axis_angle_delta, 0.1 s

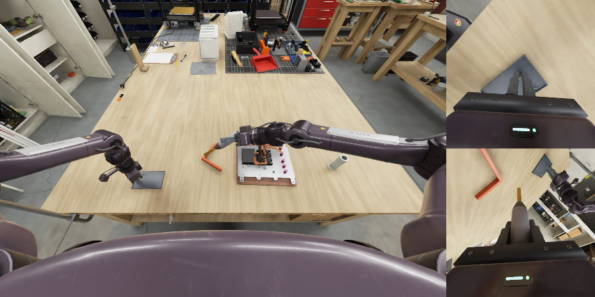R 521 -13 230, 29 83 -49, -64 54 54, 36. L 418 422 30, -10 6 -99, 69 72 -3, 8. Base. Head 0 55. Camera 129 1 727, 57 0 -82, 0 -100 0

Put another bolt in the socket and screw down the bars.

right position: 0.0 0.0 0.1; rotation: 0.93 0.16 -0.33 0.1; gripper: 0.0
left position: -0.3 0.4 -0.6; rotation: -0.44 -0.64 -0.63 7.4; gripper: 0.9
base: 0.0 0.0 0.0
